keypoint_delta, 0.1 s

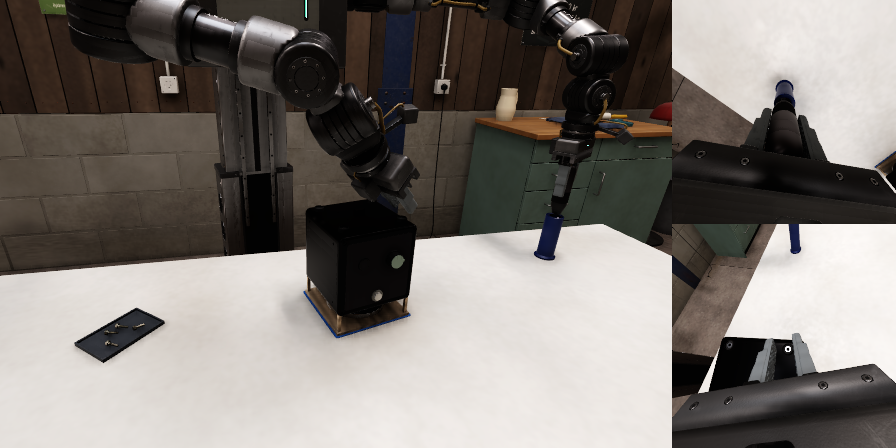R 118 224 616, 52 71 47, 66 2 -76, 24. L 535 271 855, 0 100 0, -74 0 -67, 35. Base. Camera 447, 1 40 92, 100 -2 0

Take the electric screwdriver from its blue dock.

R479472503499504496485517487 L499462500527500523474500476 B500500500
